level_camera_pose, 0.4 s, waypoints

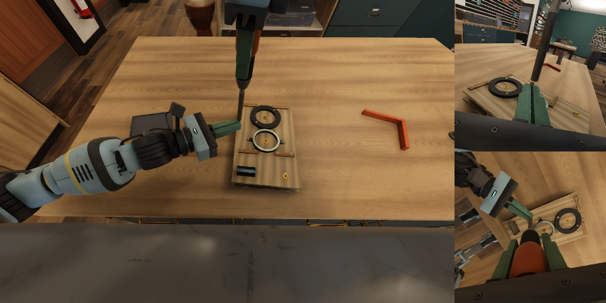R 31 159 274, -3 100 1, 27 0 96, 37. L 21 322 273, 91 7 42, 42 1 -91, 2. Base. Camera 453, 0 86 51, 100 0 0
R508540319497600501527500596037 L505581318591507542542501409002 B500500500

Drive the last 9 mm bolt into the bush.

R508539318497600501527500596000 L506580318591507542542501409000
